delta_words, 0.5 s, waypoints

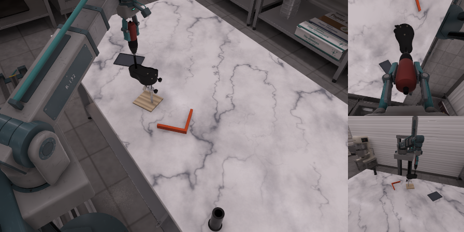R -166 622 948, 1 100 -1, -60 0 -80, 37. Base. Camera 972, 0 76 65, 100 0 0

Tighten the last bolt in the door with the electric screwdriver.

R down 2 tipaway 0 close 37 B500500500
